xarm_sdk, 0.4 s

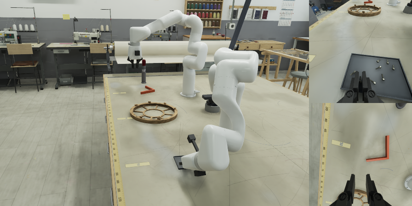R 469 -431 231, 0 0 -100, -97 -25 0, 24. L 385 601 30, 8 -82 -57, -100 -9 0, 7. Camera 728 1462 645, -20 -91 -35, -98 21 2
right.set_servo_cartesian([469.2, -430.9, 230.6, -179.7, 0.1, -75.3])
right.set_gripper_position(230)
left.set_servo_cartesian([384.8, 601.0, 29.6, -180.0, -55.0, -84.6])
left.set_gripper_position(62)

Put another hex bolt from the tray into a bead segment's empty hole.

right.set_servo_cartesian([469.3, -430.6, 230.7, -179.7, 0.1, -75.3])
left.set_servo_cartesian([386.7, 598.8, 34.6, -180.0, -54.9, -84.6])
left.set_gripper_position(61)
